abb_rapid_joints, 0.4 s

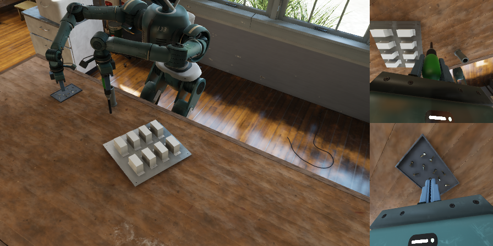R joints 93 53 -116 85 -85 67 -125, 500 -338 36, 0 2 -100, 42 91 2, 2. L joints 110 23 -95 80 -72 96 33, 503 91 285, 0 0 -100, -42 -91 0, 35. Torso joints 343. Base. Camera 1137 1023 1091, -58 -44 -68, -65 76 5
T_ROB_R: MoveAbsJ [93.1,52.9,-115.6,84.8,-84.5,66.6,-124.8], vmax, fine, tool0;
T_ROB_R: g_MoveTo 1.7;
T_ROB_L: MoveAbsJ [109.8,22.8,-94.7,79.8,-72.4,96.3,32.7], vmax, fine, tool0;
T_ROB_L: g_MoveTo 34.6;
Set_torso [342.6];
Set_base [0.0,0.0,0.0];

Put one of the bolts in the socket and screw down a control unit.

T_ROB_R: MoveAbsJ [88.8,49.7,-108.3,83.3,-70.8,65.1,-117.2], vmax, fine, tool0;
T_ROB_R: g_MoveTo 0.0;
T_ROB_L: MoveAbsJ [109.9,22.9,-94.6,79.8,-72.4,96.3,32.7], vmax, fine, tool0;
T_ROB_L: g_MoveTo 0.3;
Set_base [0.0,0.1,0.0];
